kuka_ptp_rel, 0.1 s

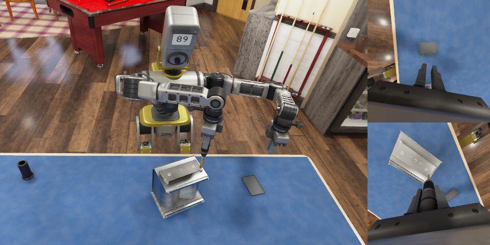R joints 119 -4 -96 64 -59 96 4, 431 76 1101, -2 1 -100, -90 44 2, 30. L joints 96 71 -79 98 -85 106 -73, 418 384 1022, 0 0 -100, 98 -20 0, 13. Torso joints 378. Base. Camera 1080 -210 1759, -74 21 -63, 19 98 11

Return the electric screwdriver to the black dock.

R: PTP_REL {A1 0.65, A2 1.57, A3 0.33, A4 0.86, A5 0.33, A6 0.78, A7 0.01}
R: GRIP(19.9)
L: PTP_REL {A1 -0.05, A2 -0.03, A3 -0.03, A4 -0.12, A5 -0.03, A6 -0.06, A7 -0.10}
